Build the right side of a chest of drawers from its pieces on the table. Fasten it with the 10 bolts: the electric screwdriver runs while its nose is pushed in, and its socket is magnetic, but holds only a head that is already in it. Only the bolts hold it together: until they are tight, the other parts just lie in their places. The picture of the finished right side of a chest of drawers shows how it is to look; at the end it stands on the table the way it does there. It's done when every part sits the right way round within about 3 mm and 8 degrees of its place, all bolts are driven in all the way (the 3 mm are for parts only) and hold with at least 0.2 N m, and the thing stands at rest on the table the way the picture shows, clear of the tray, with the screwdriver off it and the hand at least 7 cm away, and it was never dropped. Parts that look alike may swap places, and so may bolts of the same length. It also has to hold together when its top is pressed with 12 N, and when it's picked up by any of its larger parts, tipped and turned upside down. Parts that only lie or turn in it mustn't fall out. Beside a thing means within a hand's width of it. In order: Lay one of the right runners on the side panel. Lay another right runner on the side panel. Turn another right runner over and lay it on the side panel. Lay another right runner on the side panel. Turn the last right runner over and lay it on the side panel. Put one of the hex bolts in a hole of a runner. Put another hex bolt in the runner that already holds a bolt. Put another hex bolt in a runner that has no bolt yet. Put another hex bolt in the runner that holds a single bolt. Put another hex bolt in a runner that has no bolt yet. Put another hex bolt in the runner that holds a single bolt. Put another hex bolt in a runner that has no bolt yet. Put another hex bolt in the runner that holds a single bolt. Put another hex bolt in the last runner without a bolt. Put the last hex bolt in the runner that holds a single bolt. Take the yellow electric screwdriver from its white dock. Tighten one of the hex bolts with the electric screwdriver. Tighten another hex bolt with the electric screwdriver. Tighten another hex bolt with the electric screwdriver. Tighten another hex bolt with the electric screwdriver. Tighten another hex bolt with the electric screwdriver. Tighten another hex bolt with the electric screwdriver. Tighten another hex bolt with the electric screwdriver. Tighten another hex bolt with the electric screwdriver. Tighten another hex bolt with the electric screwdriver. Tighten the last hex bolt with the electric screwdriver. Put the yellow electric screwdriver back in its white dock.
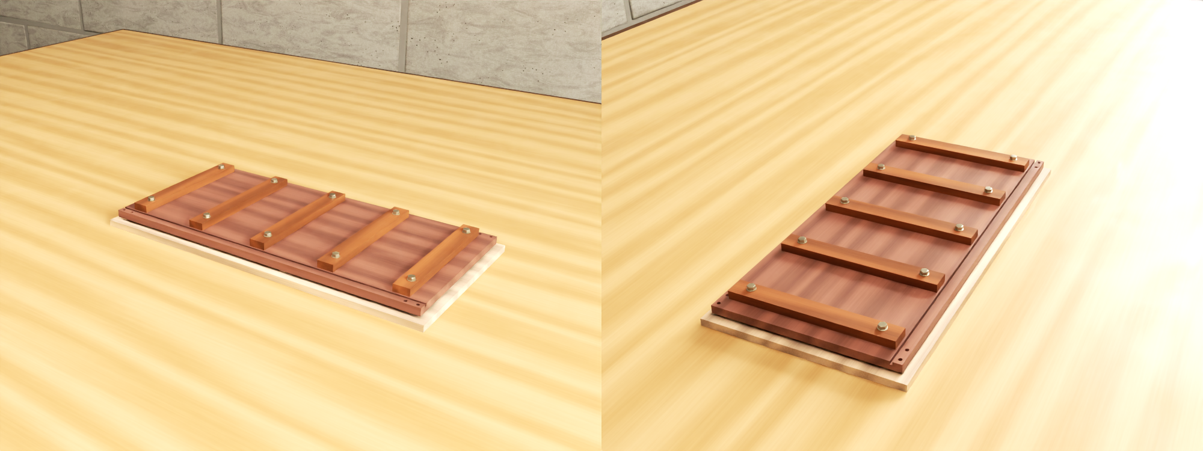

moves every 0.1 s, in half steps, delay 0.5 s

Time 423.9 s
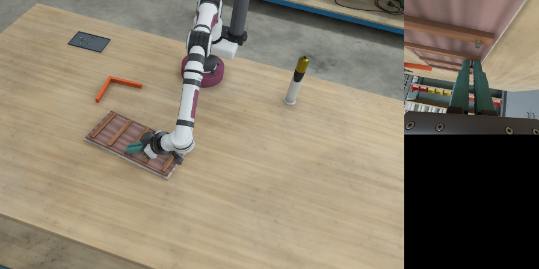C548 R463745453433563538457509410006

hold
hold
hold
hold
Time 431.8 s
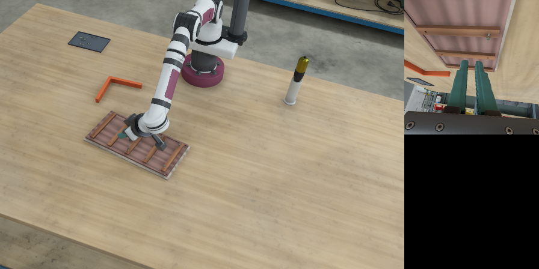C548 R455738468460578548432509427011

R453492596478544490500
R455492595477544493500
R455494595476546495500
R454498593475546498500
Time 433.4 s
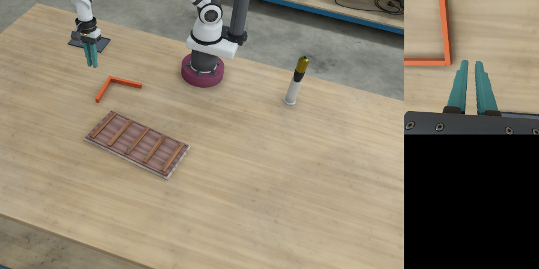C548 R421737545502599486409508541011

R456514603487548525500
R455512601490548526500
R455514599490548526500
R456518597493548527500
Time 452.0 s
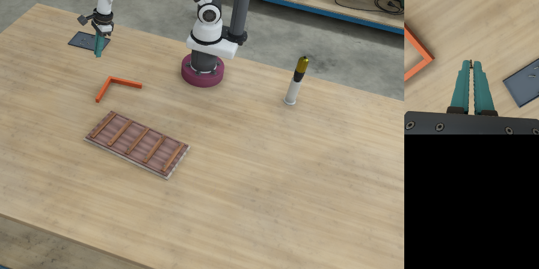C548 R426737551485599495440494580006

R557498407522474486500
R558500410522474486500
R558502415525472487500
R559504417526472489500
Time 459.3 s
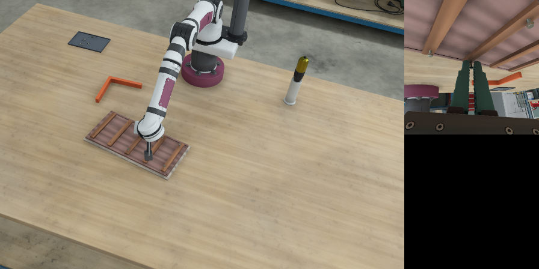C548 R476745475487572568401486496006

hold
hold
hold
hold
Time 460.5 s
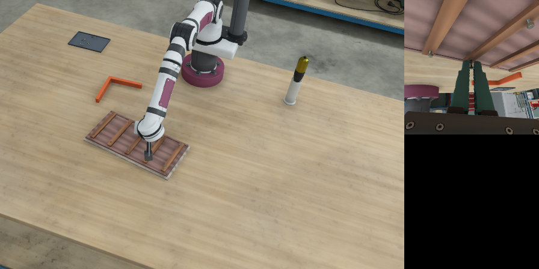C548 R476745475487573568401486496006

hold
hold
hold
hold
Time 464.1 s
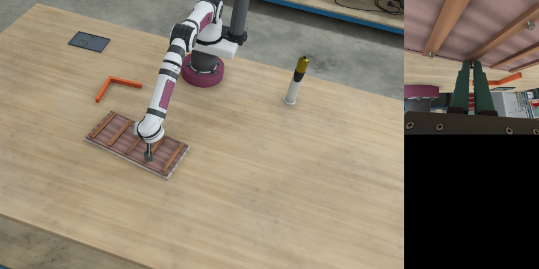C548 R476745475487572568401486496006

hold
hold
hold
hold
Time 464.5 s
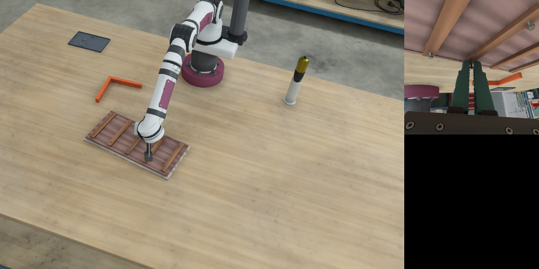C548 R476745475487572568401486496006

hold
hold
hold
hold
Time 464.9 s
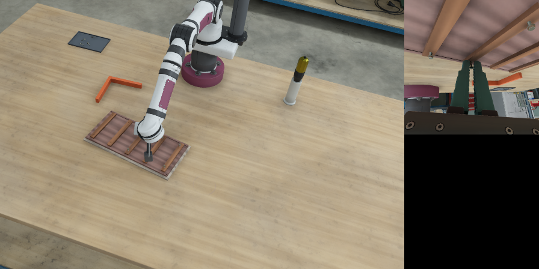C548 R476745475487572568401486496006

hold
hold
hold
hold
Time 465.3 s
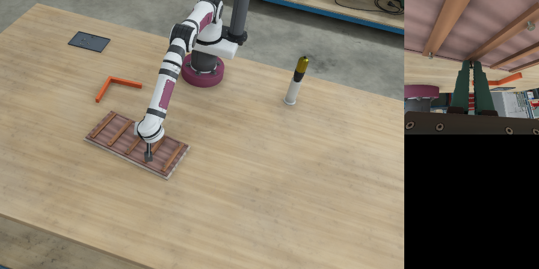C548 R476745475487572568401486496006

hold
hold
hold
hold
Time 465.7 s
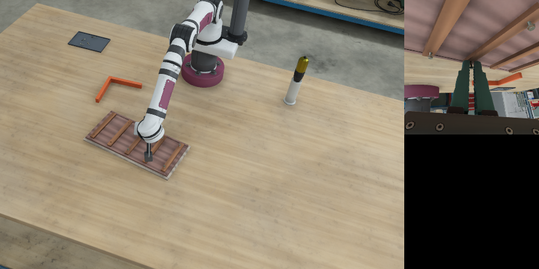C548 R476745475487572568401486496006

hold
hold
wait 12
R501498502
R501496506
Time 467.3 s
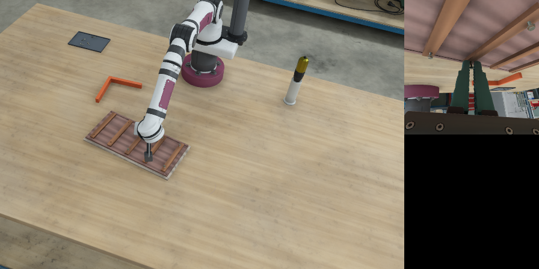C548 R476745475487572568401486496006

R499498507
hold
R500502504
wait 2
R498502501
R500502500
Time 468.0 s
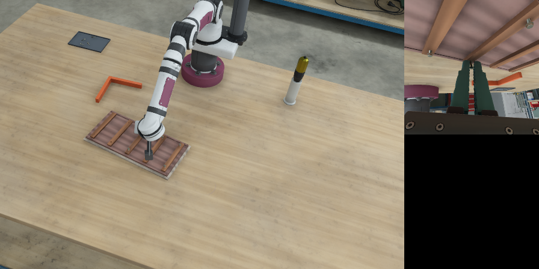C548 R476745476486573567401486496006

R503502501
R503502501
R498502501
R498502501
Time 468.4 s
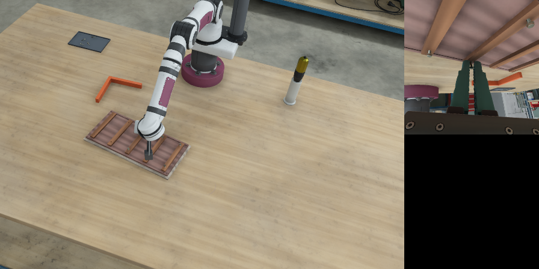C548 R476745476487573567401486496006

hold
hold
hold
hold
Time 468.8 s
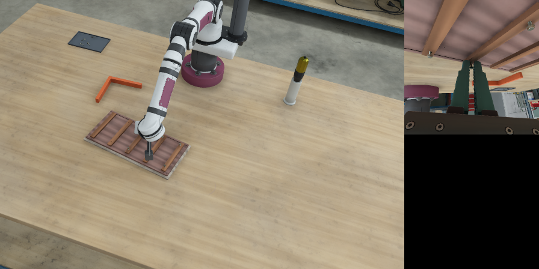C548 R477746476486573567401485496006

hold
hold
hold
hold
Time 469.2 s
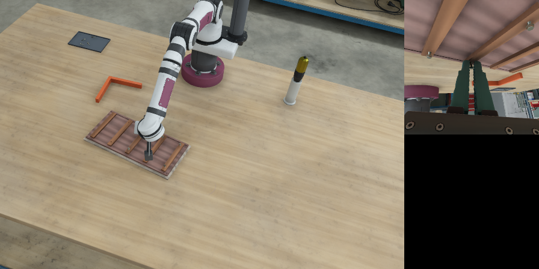C548 R476746476487573567401486496006

hold
hold
hold
hold
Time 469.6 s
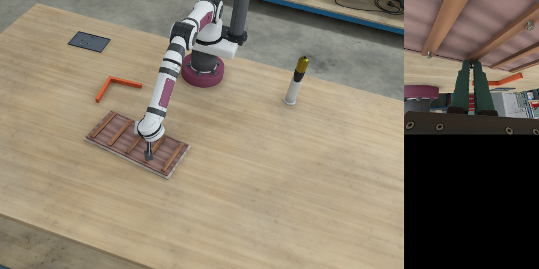C548 R476746476487573567401486496006

hold
hold
hold
hold
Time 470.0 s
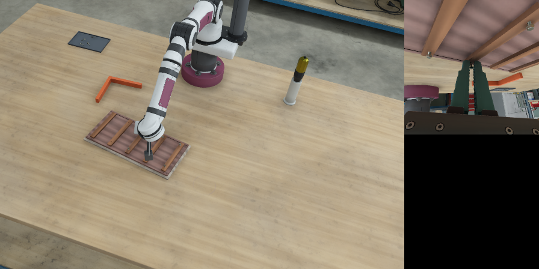C548 R476746476487573567401486496006

hold
hold
hold
hold
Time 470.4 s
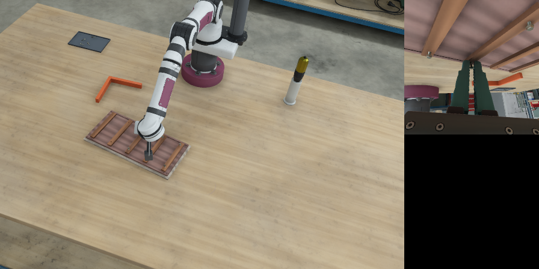C548 R476746476487573567401486496006

hold
hold
hold
hold
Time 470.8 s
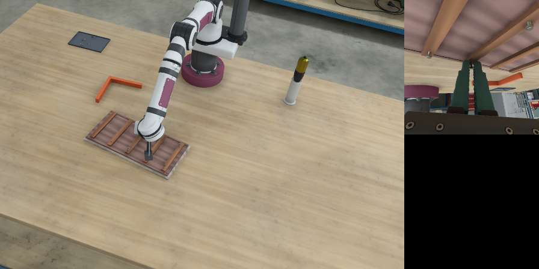C548 R476746476487573567401486496006

hold
hold
hold
hold
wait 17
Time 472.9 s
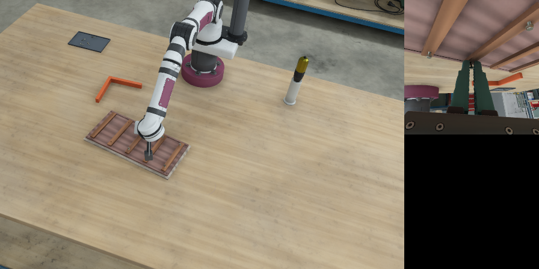C548 R476746476487573567401486496006

hold
hold
hold
hold
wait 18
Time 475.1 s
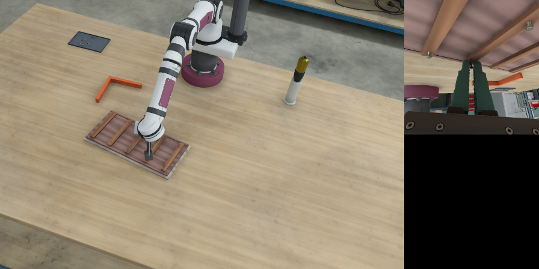C548 R476746476487573567401486496006

hold
hold
hold
hold
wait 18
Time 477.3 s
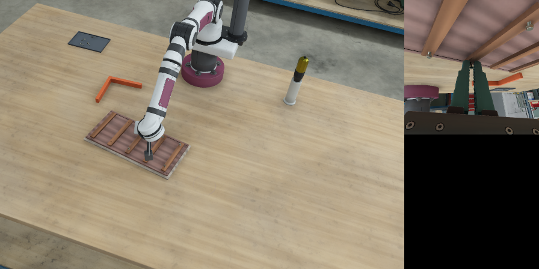C548 R476746476487573567401486496006

hold
hold
hold
hold
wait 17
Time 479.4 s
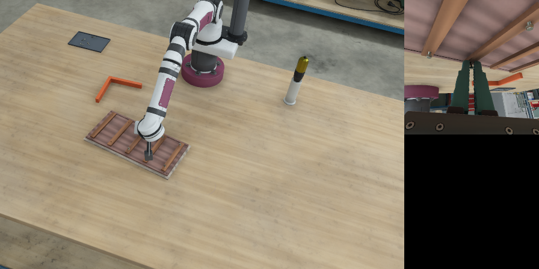C548 R476746476487573567401486496006

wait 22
R499502503
hold
hold
hold
hold
hold
hold
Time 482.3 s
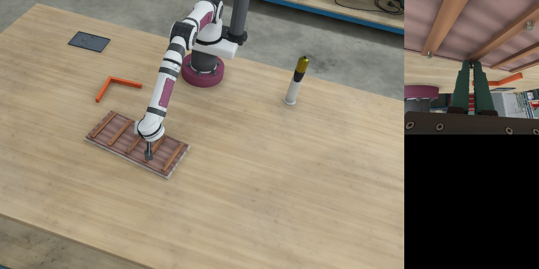C548 R476746476487573567401486496006

hold
hold
R499504503
hold
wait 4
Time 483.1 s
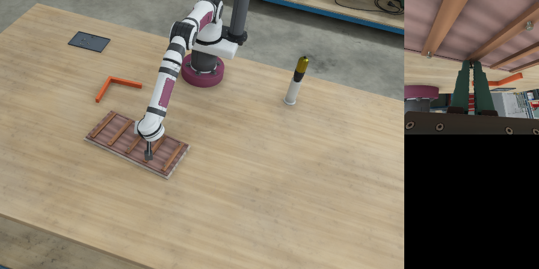C548 R476746476487573567401486496006

hold
hold
hold
hold
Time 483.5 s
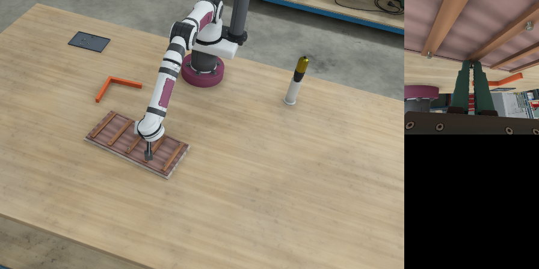C548 R476746476487573567401486496006

hold
hold
hold
hold
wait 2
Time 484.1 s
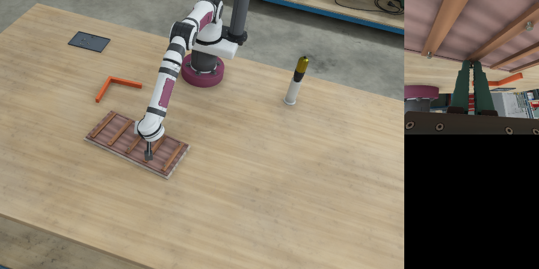C548 R476746476487573567401486496006

hold
hold
hold
hold
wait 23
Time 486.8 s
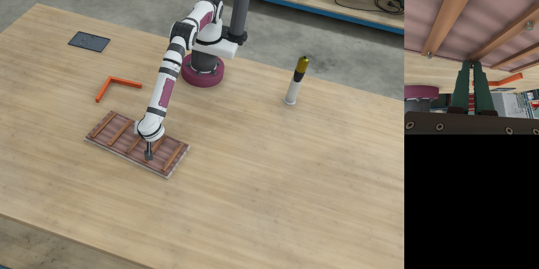C548 R476746476487573567401486496006

hold
hold
hold
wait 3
R499502503
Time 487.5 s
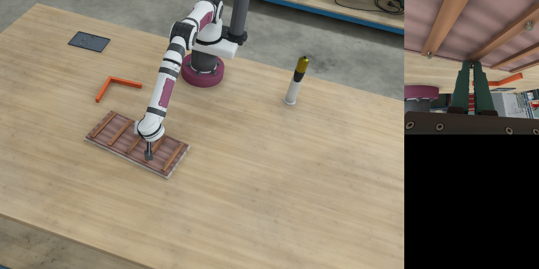C548 R476746476487573567401486496006

hold
hold
hold
hold
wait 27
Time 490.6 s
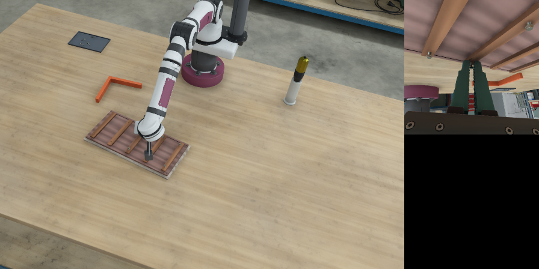C548 R476746476487573567401486496006

hold
hold
hold
hold
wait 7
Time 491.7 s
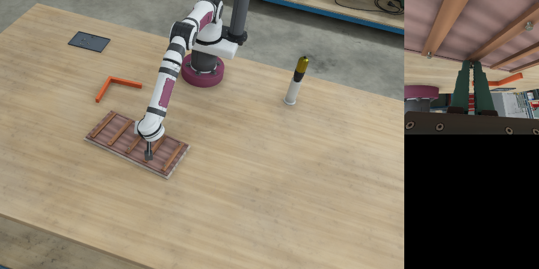C548 R476746476487573567401486496006

hold
hold
hold
hold
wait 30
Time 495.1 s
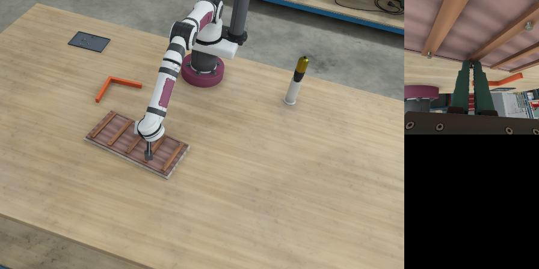C548 R476746476487573567401486496006

hold
hold
hold
hold
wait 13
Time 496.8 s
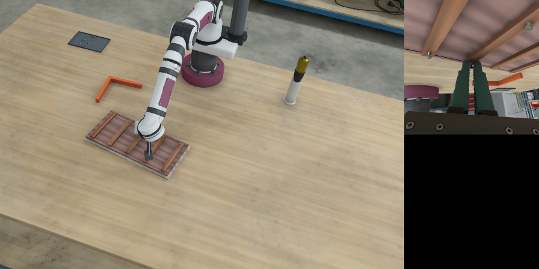C548 R476746476487573567401486496006

hold
hold
hold
hold
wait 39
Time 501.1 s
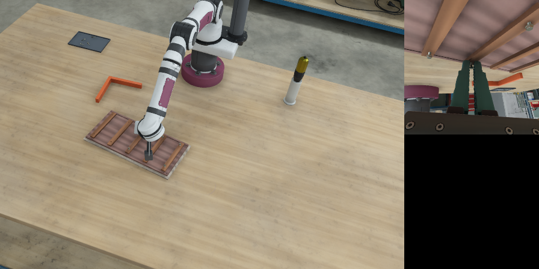C548 R476746476487573567401486496006

hold
hold
hold
hold
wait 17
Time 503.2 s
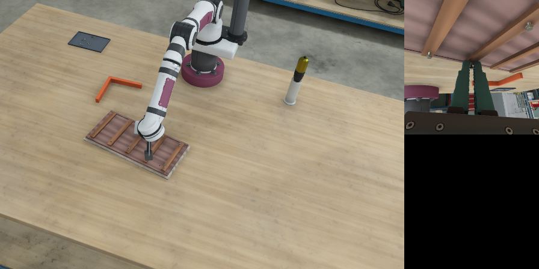C548 R476746476487573567401486496006

hold
hold
hold
hold
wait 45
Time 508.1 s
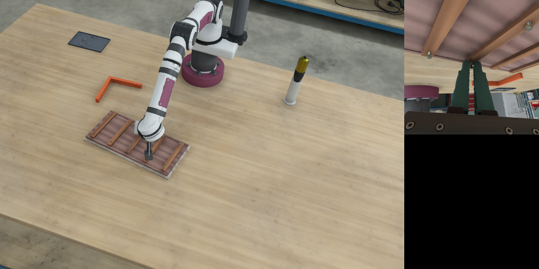C548 R476746476487573567401486496006

hold
hold
hold
hold
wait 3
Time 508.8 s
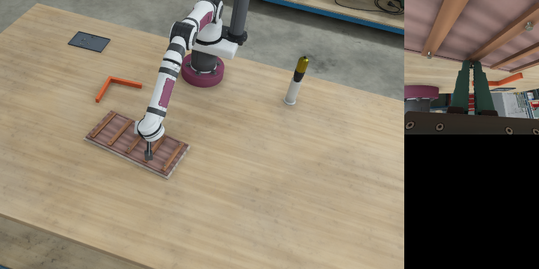C548 R476746476487573567401486496006

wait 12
R500500500
R499500498
hold
R499500498
hold
R499502498
hold
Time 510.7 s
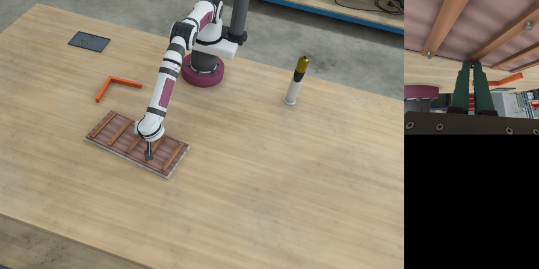C548 R476746476487573568401486496006

hold
hold
hold
hold
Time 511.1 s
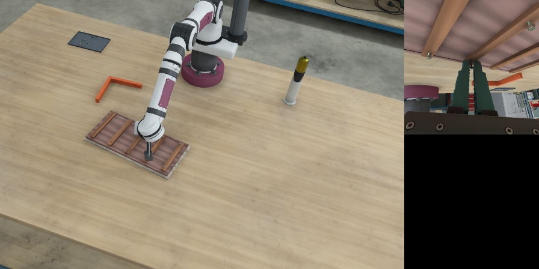C548 R476746476487572568401486496006

hold
hold
hold
hold
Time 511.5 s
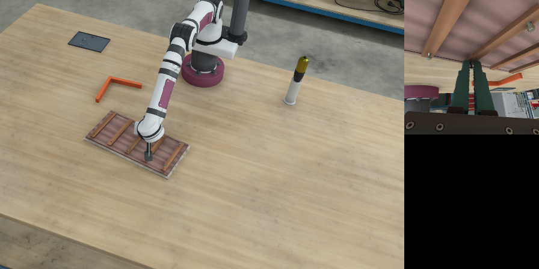C548 R476746476487572568401486496006

hold
hold
hold
hold
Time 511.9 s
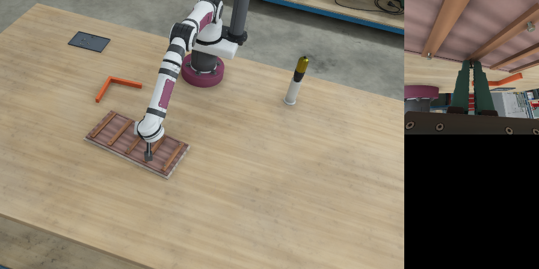C548 R476746476487572568401486496006

hold
hold
hold
hold
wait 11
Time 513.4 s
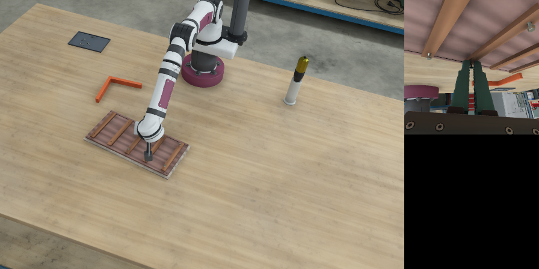C548 R476746476487572568401486496006

hold
hold
hold
hold
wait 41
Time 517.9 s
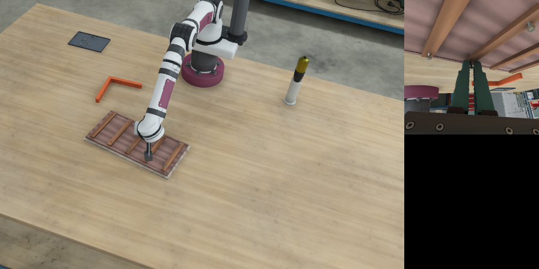C548 R476746476487572568401486496006

hold
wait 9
R500500500500500500514
R500500500500500500508
hold
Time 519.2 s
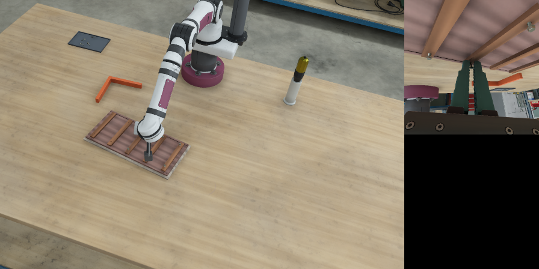C548 R476746476487572568401486496006

hold
R500496500498502501500
R496480506494506501500
R488466516487510499497
R470466542479514498507
R455474566473520499500
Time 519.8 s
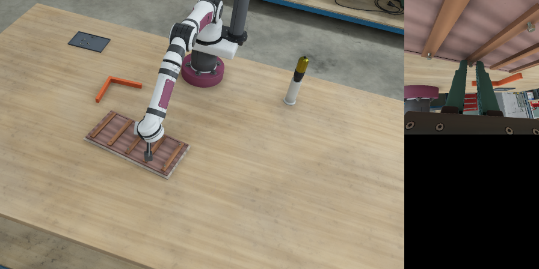C548 R476746476487572568401486496014

R445480582472522501500
R440484586470522502500
R439488589470522502500
R441492588471522504500
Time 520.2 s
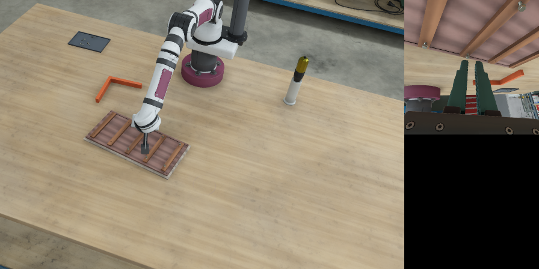C548 R473741480491578561401486503011

R442492590472522506500
R442490590473522508500
R441490588473520508500
R440494586474520510500
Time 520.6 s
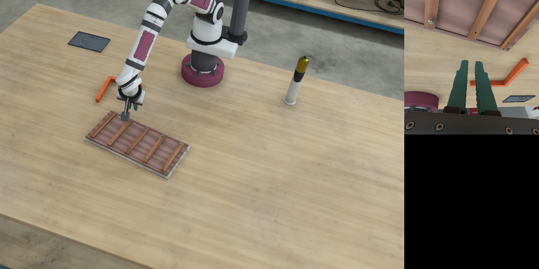C548 R462738497498590543403488522011

R439498589474520510500
R441498592474520511500
R441498592475518513500
R441498592475518513500
